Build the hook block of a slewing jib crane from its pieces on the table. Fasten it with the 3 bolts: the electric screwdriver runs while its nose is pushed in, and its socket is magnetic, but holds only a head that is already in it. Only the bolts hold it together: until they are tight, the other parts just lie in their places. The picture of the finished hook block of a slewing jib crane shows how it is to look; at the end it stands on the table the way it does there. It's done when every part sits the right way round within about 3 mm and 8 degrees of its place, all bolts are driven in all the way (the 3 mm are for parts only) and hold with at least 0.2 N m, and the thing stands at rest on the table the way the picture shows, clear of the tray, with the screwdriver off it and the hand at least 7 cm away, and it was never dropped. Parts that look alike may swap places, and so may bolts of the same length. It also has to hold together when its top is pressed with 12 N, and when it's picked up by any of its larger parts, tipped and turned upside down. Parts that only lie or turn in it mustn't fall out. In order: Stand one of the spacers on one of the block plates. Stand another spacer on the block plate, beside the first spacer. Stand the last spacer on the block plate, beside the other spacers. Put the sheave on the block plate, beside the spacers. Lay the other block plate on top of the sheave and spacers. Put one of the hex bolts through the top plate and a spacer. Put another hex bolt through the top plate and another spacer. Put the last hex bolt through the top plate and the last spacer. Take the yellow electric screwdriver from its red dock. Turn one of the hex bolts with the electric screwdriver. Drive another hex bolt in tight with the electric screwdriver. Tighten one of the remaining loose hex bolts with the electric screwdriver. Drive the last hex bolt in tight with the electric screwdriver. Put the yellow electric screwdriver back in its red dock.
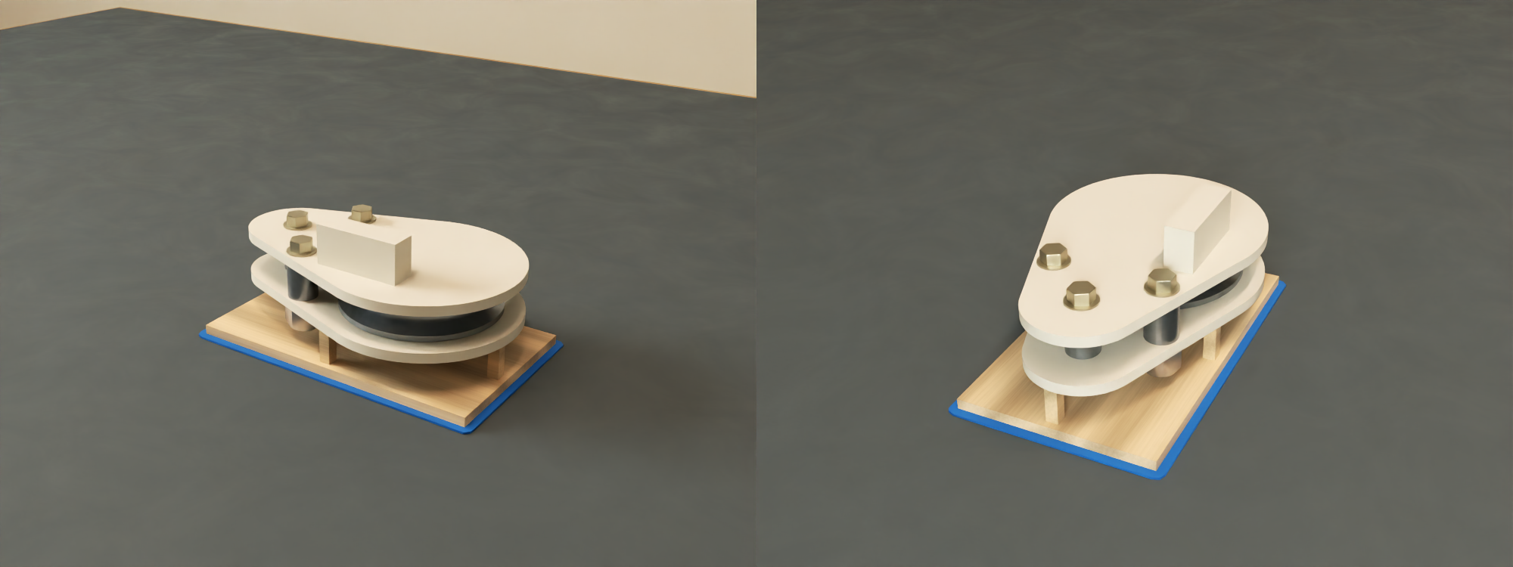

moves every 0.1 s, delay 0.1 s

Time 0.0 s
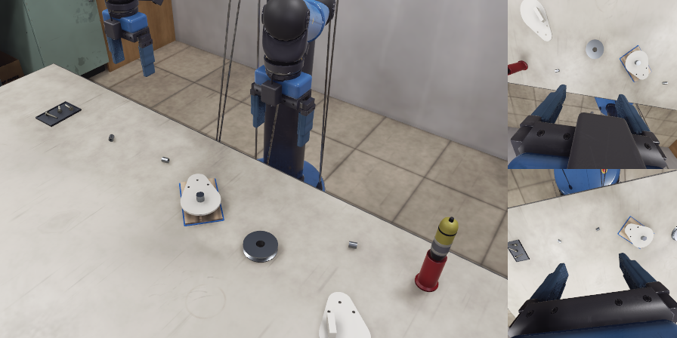C540 R430627501500600500580500440094e448594574 L514629438501600500420500560094e534595511

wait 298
R495502503500498500500
R488505508499496501500
R479509513498493501500
R472512517498491501500
R467514520497490502500
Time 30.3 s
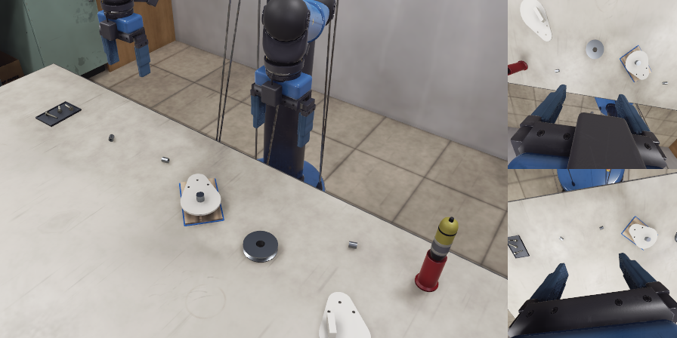C540 R425630504499600499584500445094e447595578 L514630437501600500420500560094e534595511

R464515521497488502500
R463514520497488502500
R466513518497489502500
R471512516497491502500
R477510512498493501500
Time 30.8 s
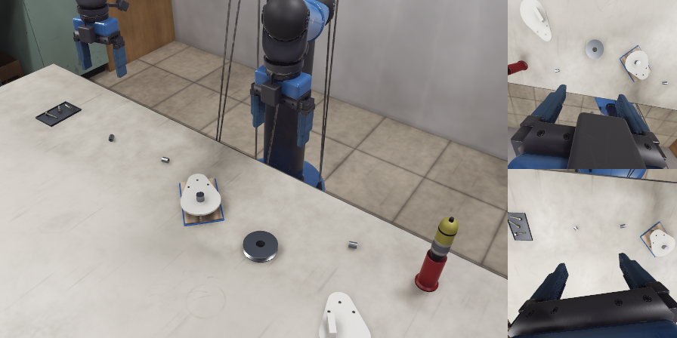C540 R406637514498600493593499464094e444598587 L514629438501600500420500560094e534595511

R486507508499495501500
hold
R499500501
hold
hold
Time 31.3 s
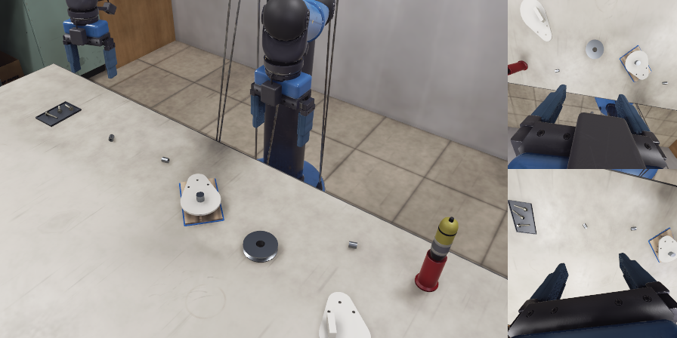C540 R399641518497599490596500471094e443599590 L514630438501600500420500560094e534595511

hold
R500501500
R500504500 L500503501
R501509500e500510500 L500509500e500510500
R501515501e500518500 L500515500e500518499
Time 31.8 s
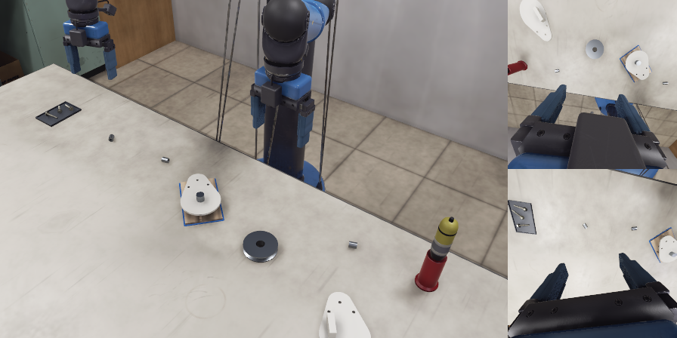C540 R399642518497599490596500471094e443599590 L514631438501600500420500560094e534595511

R500520500e500523500 L500520500e500523499
R499524499e500525500 L500524500e500525500
R500528500e500530500 L500529500e500530500
R500531501e500534500 L500531500e500534499
R500533501e499539499 L500533500e500539498
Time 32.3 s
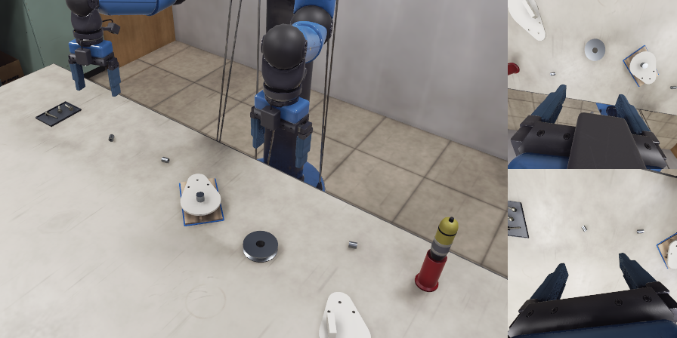C540 R399655518497599490596500471094e443610590 L514644438501600500420500560094e534606512

R500534500e499545498 L500534500e499544497
R500534500e498549497 L500534500e499548496
R500532500e498553497 L500532500e499551495
R500529500e497555496 L500529500e498553493
R500525500e497554495 L500525500e498553492
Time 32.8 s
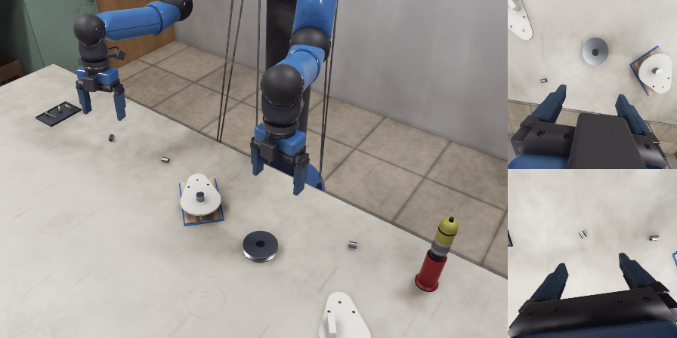C540 R399674518497599490596500471094e443623591 L514663438501600500420500560094e534619513

R500520500e497552495 L500520500e498550492
R500515500e497547495 L500515500e498546492
R500509499e497540495 L500509500e498538492
Re497530495 Le498529493
Re497521496 Le498519494
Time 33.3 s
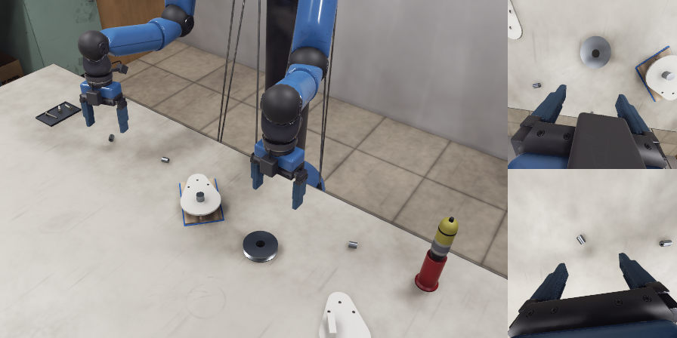C540 R399683518497599490596500471094e443636591 L514672438501600500420500560094e534632513

hold
hold
R500500501
L501501501
hold
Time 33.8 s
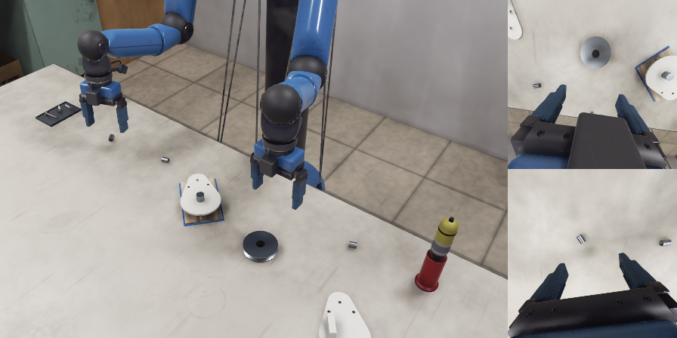C540 R399682518497599490596500471094e443641590 L514671438501600500420500560094e534637511

hold
hold
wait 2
L501501500500498500500
L504502499499494500500
L508503498499490501494
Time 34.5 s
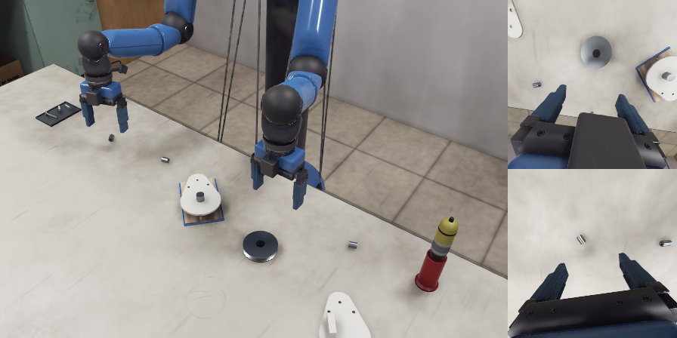C540 R399683518497599490596500471094e443641590 L514672437501600500419501558094e534637511

L510504496499486501500
L512506496498484501489
L513507496498482501500
L513506496498481501495
L513506496498481500500
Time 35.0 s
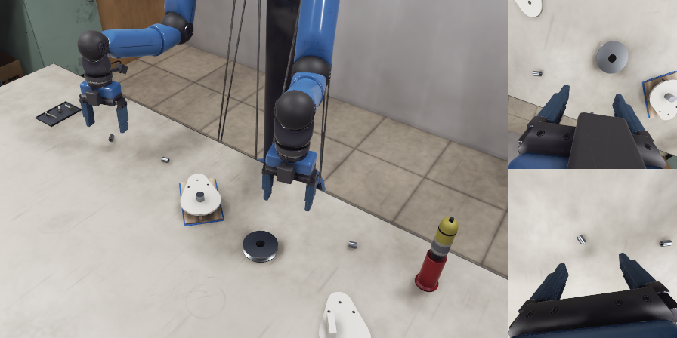C540 R399683518497599490596500471094e443641590 L520675435499600497405500532078e536638512

L513506496498482500495
L513507496498482500500
L513507496498482500496
L513506495498482500500
L514505496498481500495
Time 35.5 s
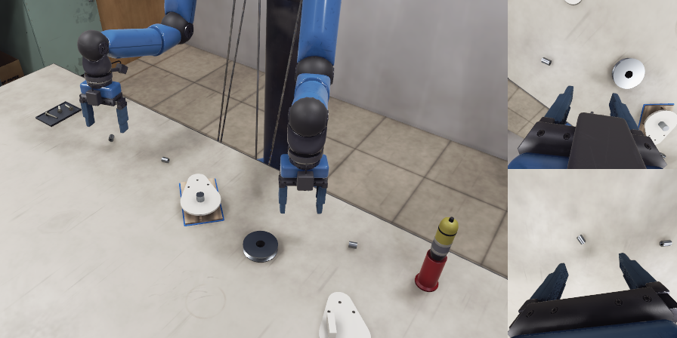C540 R399683518497599490596500471094e443641590 L527678433501600493400500497069e539638514

L514506496498481500500
L513506496498482499495
L513506496498482499500
L514506496498482499495
L514506497498482499500
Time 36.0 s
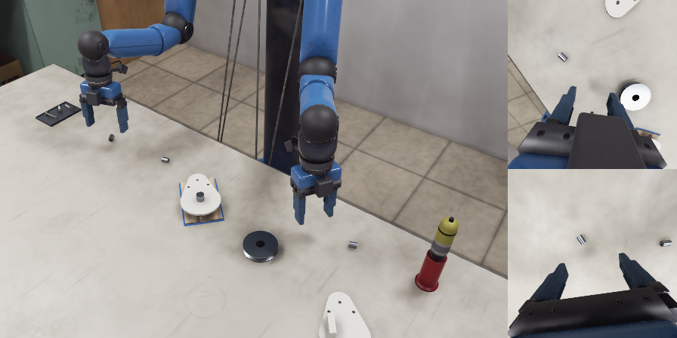C540 R399683518497599490596500471094e443641590 L535682431504599491407501462054e540639514

L513506497498481499496
L514506497498481499500
L514506496498482499495
L514507496498482499500
L514507496498481498495
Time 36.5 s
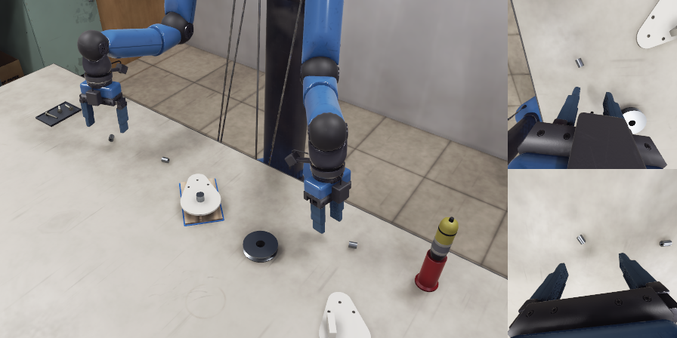C540 R399683518497599490596500471094e443641590 L542685429510599490426500433045e542639514

L514506497499481498500
L514506497499482498496
L514506497498482498500
L513505497499483498496
L512505498499484499500
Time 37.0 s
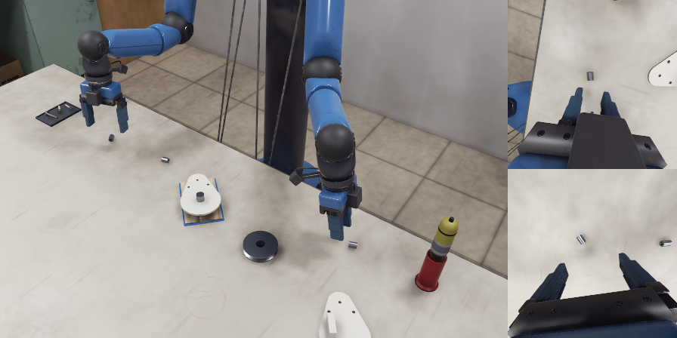C540 R399683518497599490596500471094e443641590 L550689427517598492454500411032e543638512

L510504498499486499500
L507503498500490499500
L504501498500494499500
L502500500
L500500501500500500503
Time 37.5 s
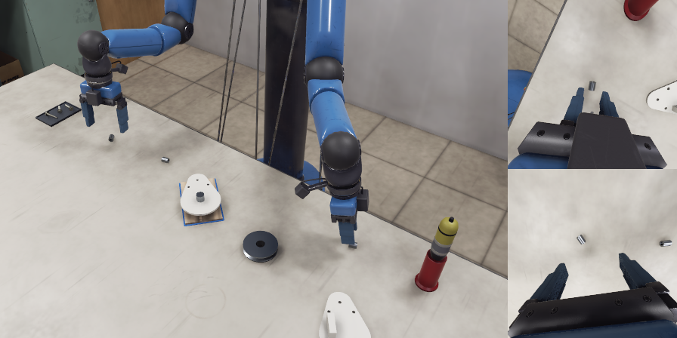C540 R399683518497599490596500471094e443641590 L554691426520598495473501404032e544636509

L500500501
hold
hold
L500500500500500500495
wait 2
L500499500500500500505
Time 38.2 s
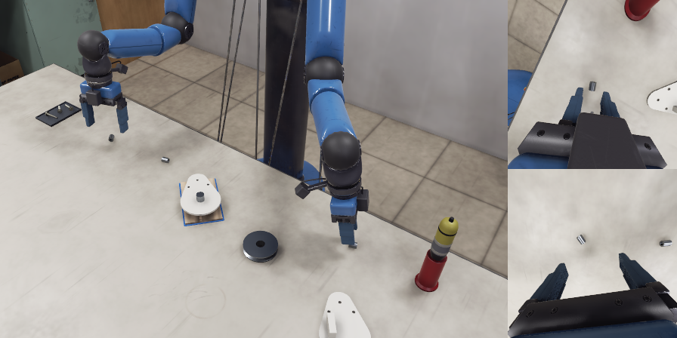C540 R399683518497599490596500471094e443641590 L554691426520598495472501404035e544636509

hold
hold
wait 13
L501504500
L502510499499499500500
L502514499
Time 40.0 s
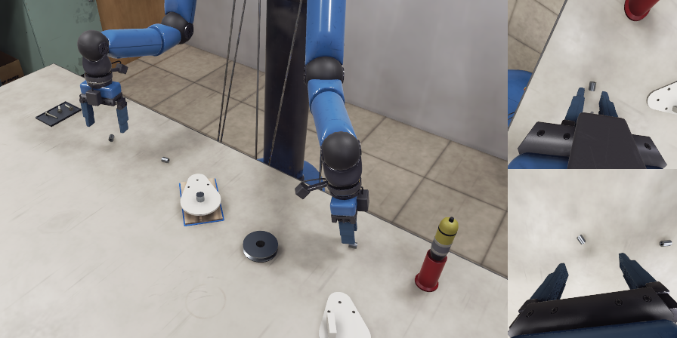C540 R399683518497599490596500471094e443641590 L554691426520598495472501404030e544636509

L502514500500499500500
L501512500
L501508500
L500505500
hold
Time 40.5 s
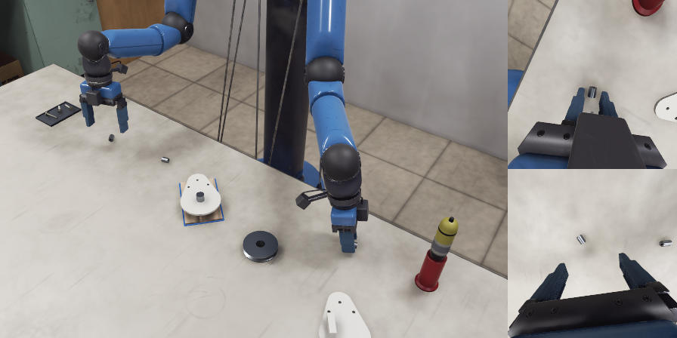C540 R399683518497599490596500471094e443641590 L555698426520598495474500404030e544636509

hold
L500499500500500500470
hold
hold
hold
hold
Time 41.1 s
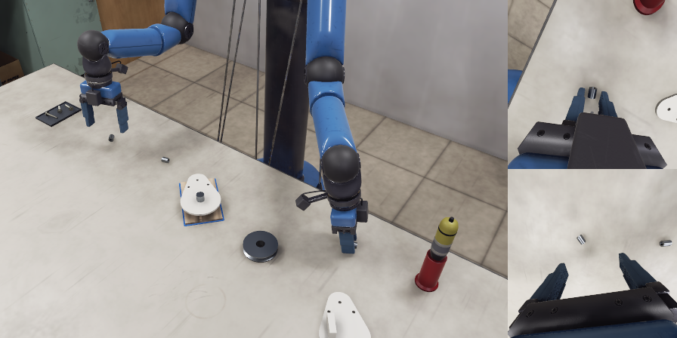C540 R399683518497599490596500471094e443641590 L555699426520598495474500404021e544636509

hold
hold
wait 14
L500492501
L500481501
L494475504501500502500
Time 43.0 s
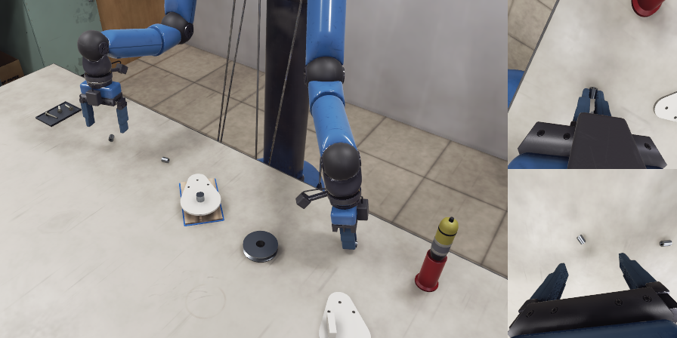C540 R399683518497599490596500471094e443641590 L555696426520598495474500404013e544636509

L486474508502501507500
L478481513504501512500
L471492516505501515500
L467498517505501517500
L465499518505501518500
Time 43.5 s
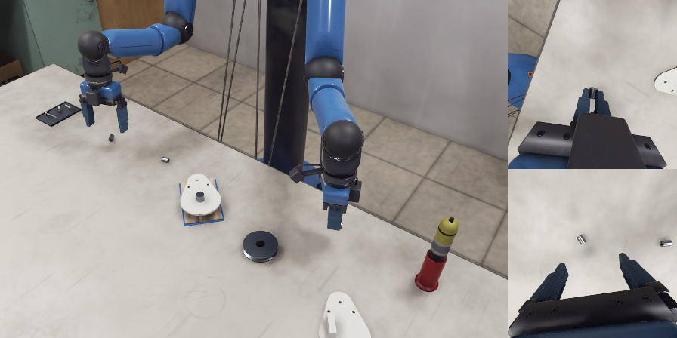C540 R399683518497599490596500471094e443641590 L544687432501600500472500404013e544637511

L465498518506501518500
L465498517506502517500
L465497517505502517500
L465497518506501518500
L465497518506501518500
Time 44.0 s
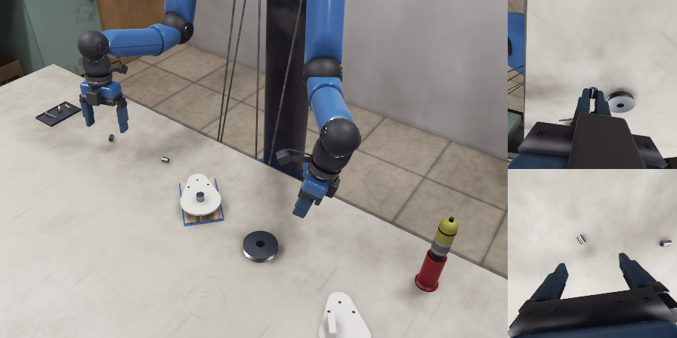C540 R399683518497599490596500471094e443641590 L525686442470595510469500405013e544639515

L465497518506501518500
L466496518506501518500
L468497517506501517500
L469497517506501517500
L468497518506501518500
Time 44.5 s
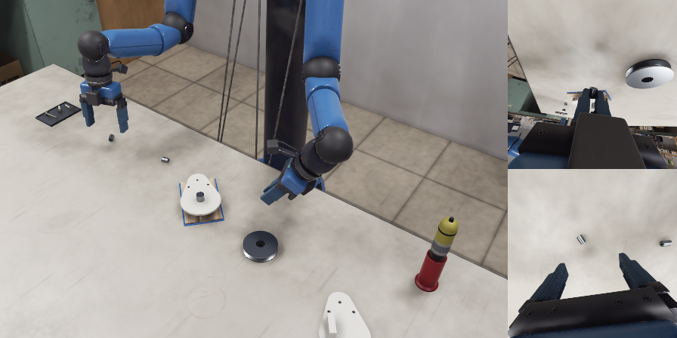C540 R399683518497599490596500471094e443641590 L506684451442579521467501406013e543640519

L468497519506501518500
L468497519506501517500
L467496517506501517500
L467495516506501517500
L468495517506502517500
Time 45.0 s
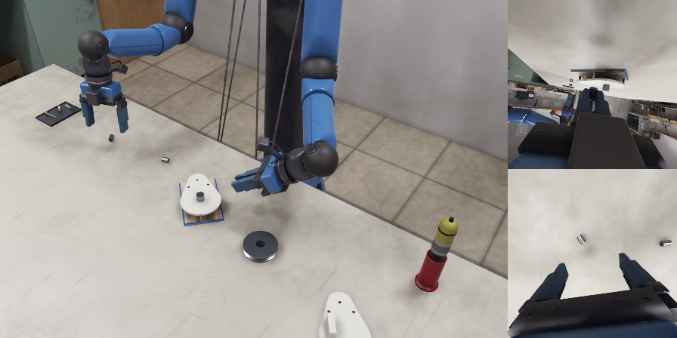C540 R399683518497599490596500471094e443641590 L488683461421553530465500406013e542641522

L469495517507501517500
L471495516507501515500
L475496514505501514500
L482501510504501510500
L490509507502500506500
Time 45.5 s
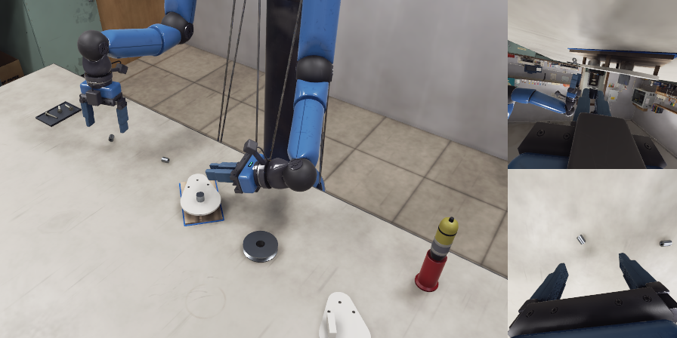C540 R399683518497599490596500471094e443641590 L472680469410525536462500407013e540642523

L496509503501500503500
hold
L500500500
hold
hold
hold
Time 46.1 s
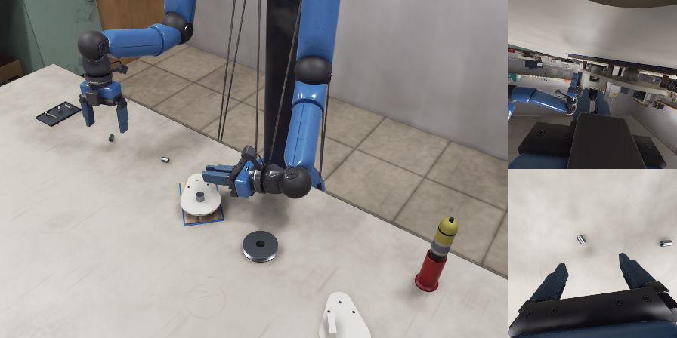C540 R399683518497599490596500471094e443641590 L471683471409521537462500407013e539641521

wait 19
L500500500
L500504500
L500510501
L501511502
L501509501
L501506501
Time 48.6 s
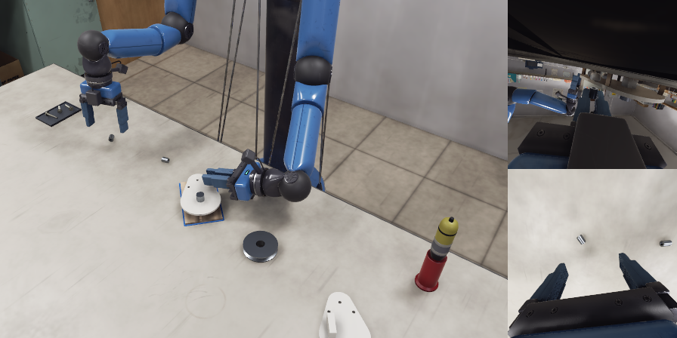C540 R399683518497599490596500471094e443641590 L471686471409520537462500407013e538641520

L500504501
L500503501
L500501500
hold
hold
hold
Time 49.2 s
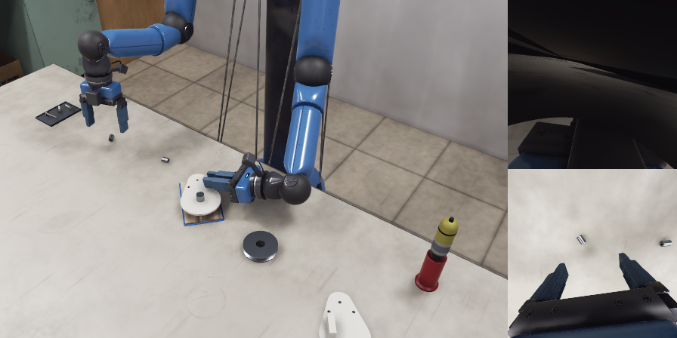C540 R399683518497599490596500471094e443641590 L471689471409520537462500407013e538640519

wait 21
L500499500
hold
L501499499
L501500499
hold
L500500500
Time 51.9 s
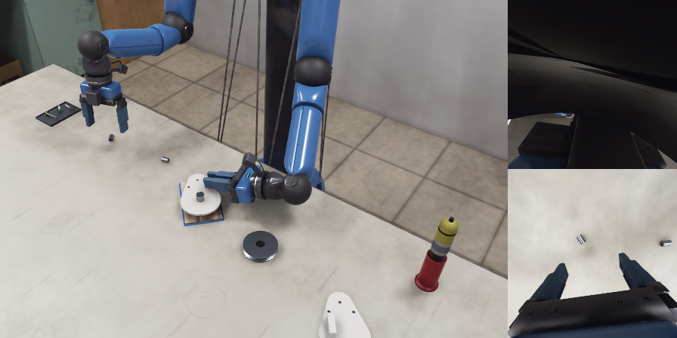C540 R399683518497599490596500471094e443641590 L471689471409521537462500407013e538640519

hold
hold
hold
hold
hold
L500500500500500500514
L500500500500500500508
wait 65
L500496501
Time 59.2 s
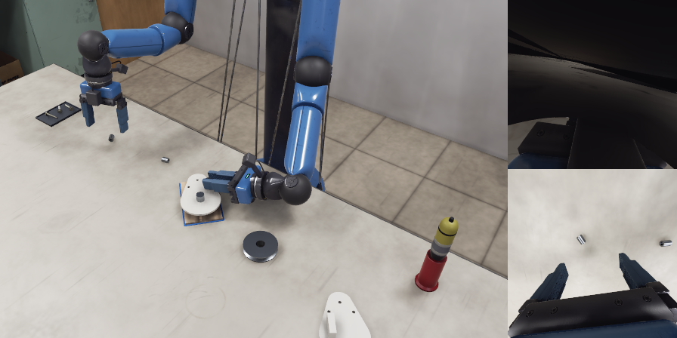C540 R399683518497599490596500471094e443641590 L471689471409521537462500407021e538640519

L500486501
L498478504
L491477511499499498500
L482484519498498496504
L473499528497498495500
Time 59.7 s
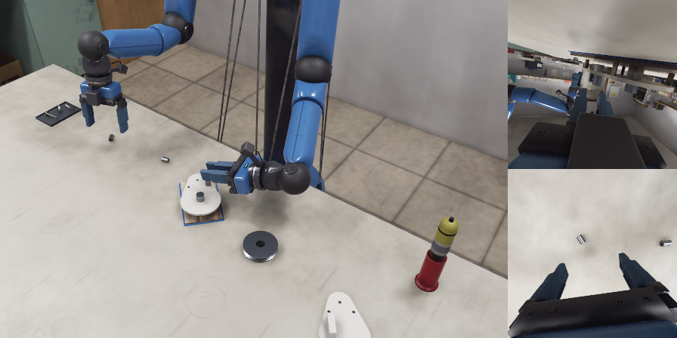C540 R399683518497599490596500471094e443641590 L469681473410522536463500407021e539642526

L468511533498498494508
L466515536498498494500
L467515535498499495500
L470514532498500495500
L474512528499500496500
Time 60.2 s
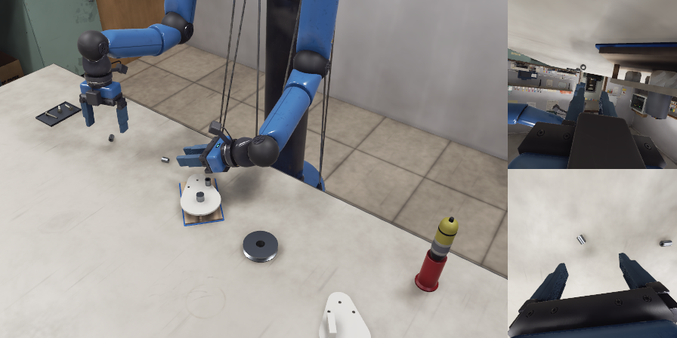C540 R399683518497599490596500471094e443641590 L452685490412534533465500406029e540645540

L480508522499500497500
L487505514
L494502507
hold
hold
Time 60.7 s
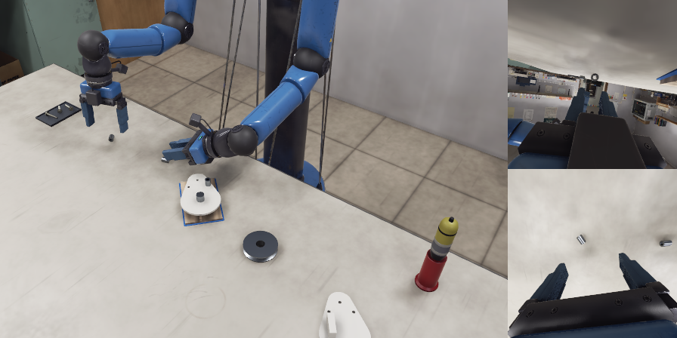C540 R399683518497599490596500471094e443641590 L443689500414539532465500406029e540645543

hold
hold
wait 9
L500501500
L498505501
L495510501
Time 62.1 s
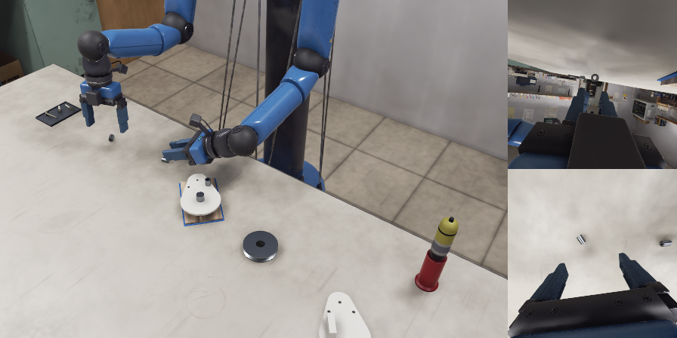C540 R399683518497599490596500471094e443641590 L443690500413539532465500406029e540645543

L494512502
L494511502
L496509502
L497507501
L498504501
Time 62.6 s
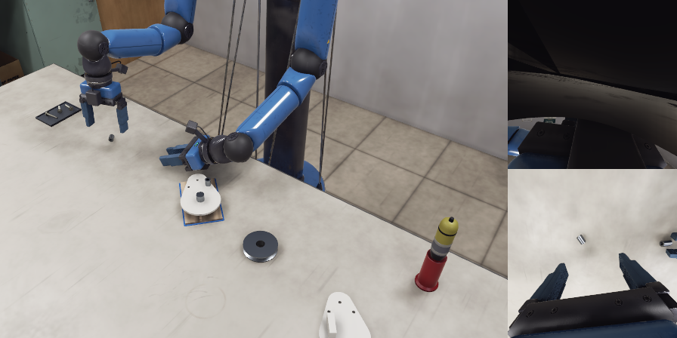C540 R399683518497599490596500471094e443641590 L440695501413538532465500406029e538645541

hold
hold
L501500500500500499471
hold
L500500500500500500500
hold
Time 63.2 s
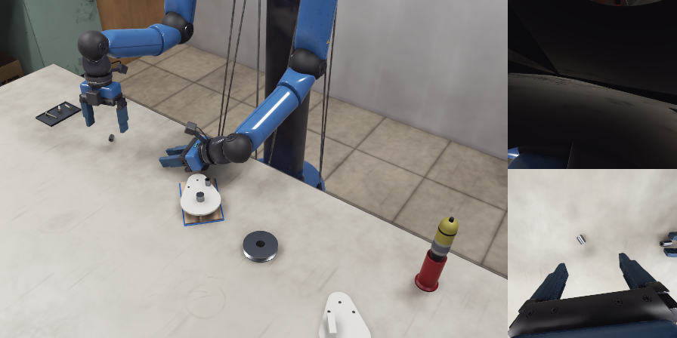C540 R399683518497599490596500471094e443641590 L440696502414539532465500406029e538645541

hold
hold
hold
hold
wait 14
L500498500
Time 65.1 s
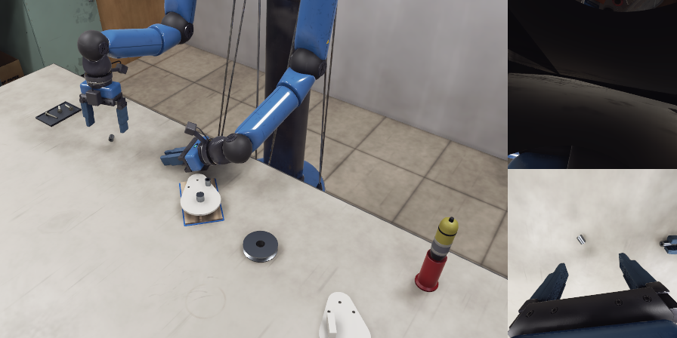C540 R399683518497599490596500471094e443641590 L440696502414539532465500406013e538645541

L500489500
L501479500
L502474498498502496500
L504475496497505492500
L505485493495507489500
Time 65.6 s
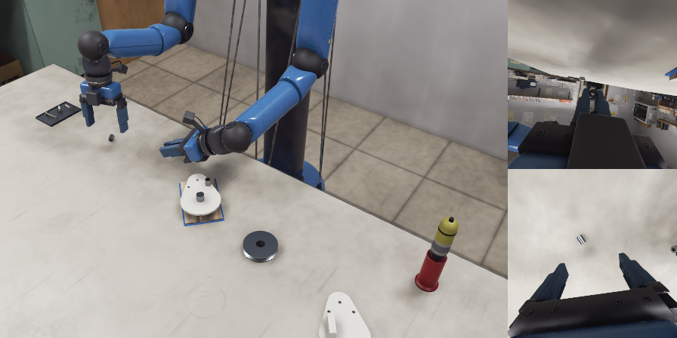C540 R399683518497599490596500471094e443641590 L440687501416543533463500407013e539645542

L506496491494508487500
L506501491493508485500
L507501491492509485500
L508500490492509486500
L508499490492508486500
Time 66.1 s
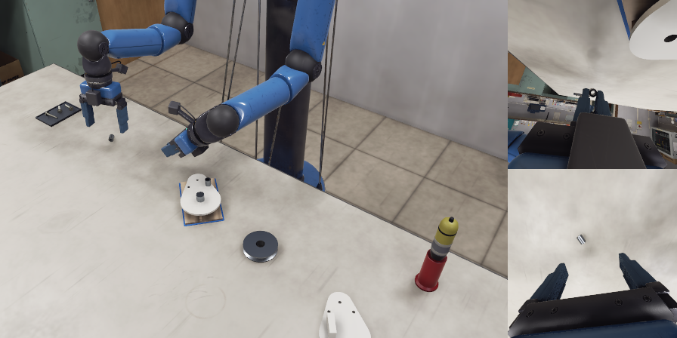C540 R399683518497599490596500471094e443641590 L444685496436567537450500414013e534644536

L508499490491508486500
L508499490490509486500
L508500490490509487500
L507500490490508487500
L507499489490508488500
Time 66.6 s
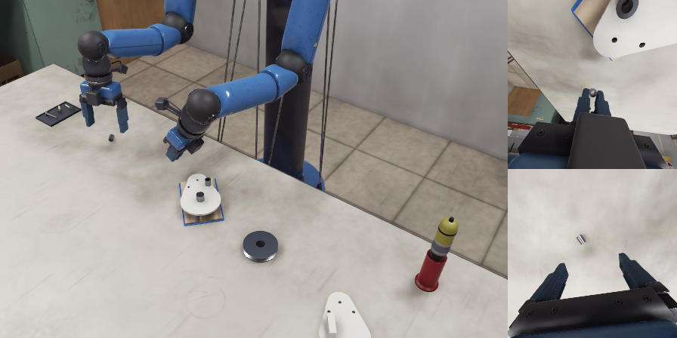C540 R399683518497599490596500471094e443641590 L449685490461586532436500423013e527642530

L507498489489509488500
L507498488488509488500
L507498488488508489500
L508498488488508489500
L508498488488509489500
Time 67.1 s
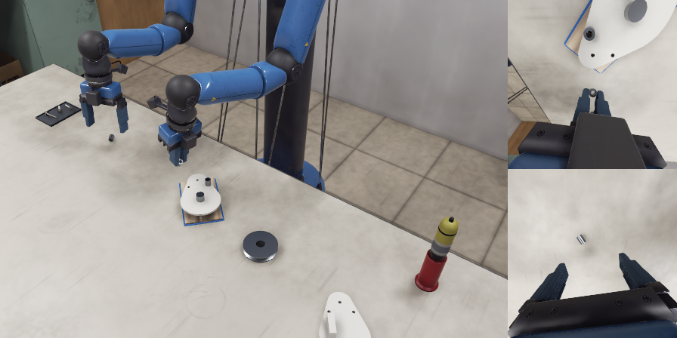C540 R399683518497599490596500471094e443641590 L453685484486598516425500434013e520640527

L507497487487508490500
L506498487487508491500
L506498488486509491500
L506497487486509491500
L506496487486508491500
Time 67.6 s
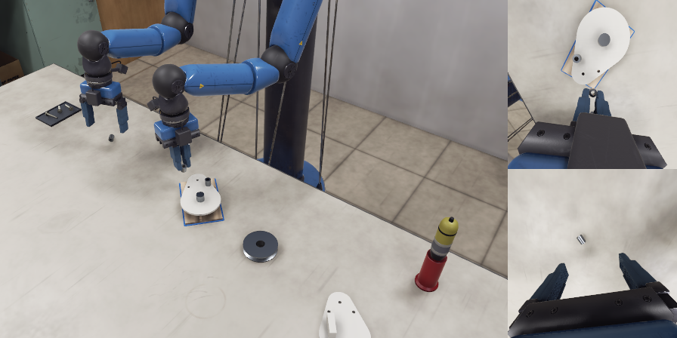C540 R399683518497599490596500471094e443641590 L456683477505600492415500447013e517639528

L506496487486508492500
L505497489487508493500
L504499490488507495500
L503505493491504497500
L502511496495502498500
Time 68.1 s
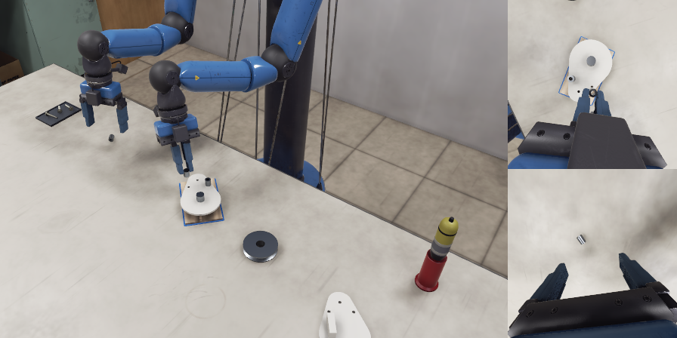C540 R399683518497599490596500471094e443641590 L459682470515593467409500460013e517640531

L501509498
hold
hold
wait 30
L500500500
L500506500
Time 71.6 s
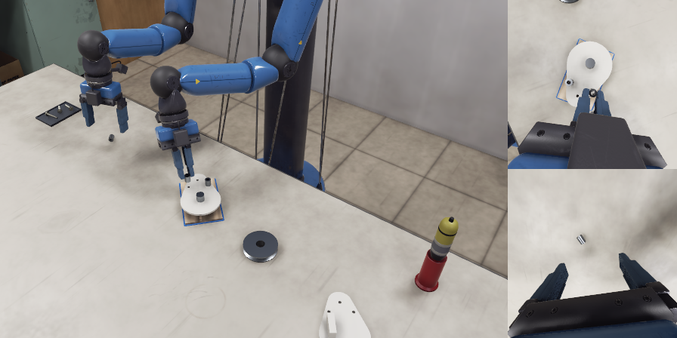C540 R399683518497599490596500471094e443641590 L459685469515592465408500460013e518640532

L500512500
L500512501
L500508501
L500504501
L500503500
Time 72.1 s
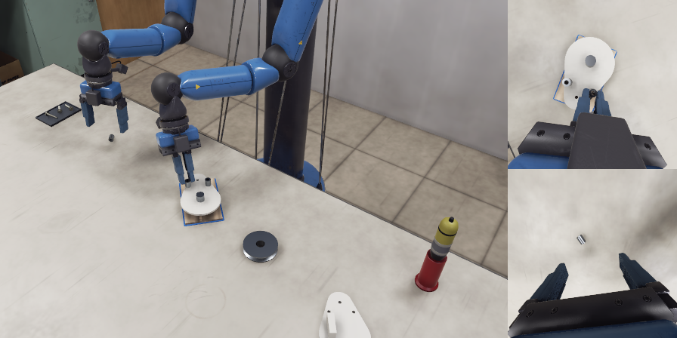C540 R399683518497599490596500471094e443641590 L459690469516592465408500460013e518640532

L500502500
hold
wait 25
L500500500500500500515
L500500500500500500507
hold
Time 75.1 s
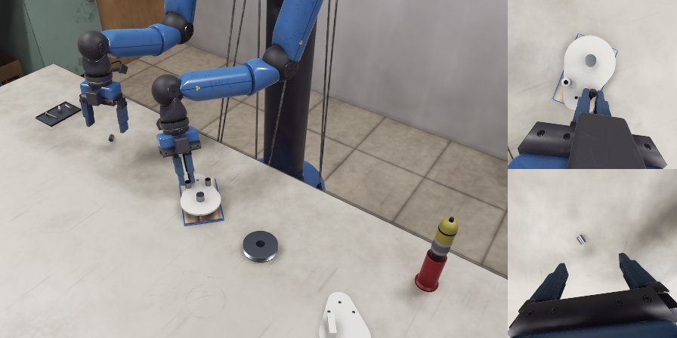C540 R399683518497599490596500471094e443641590 L459691469516592464408500460013e518640533

hold
hold
hold
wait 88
L501498500
L501490500
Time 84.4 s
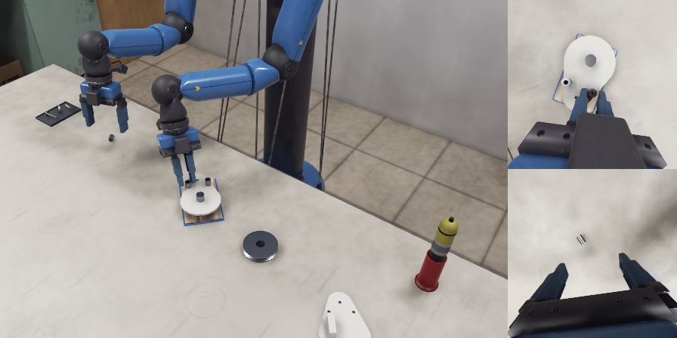C540 R399683518497599490596500471094e443641590 L459691469515592465408500460020e518640533

L502480500
L506472501501501500500
L514470501502502501500
L529478499504503502500
L541490497506504502500
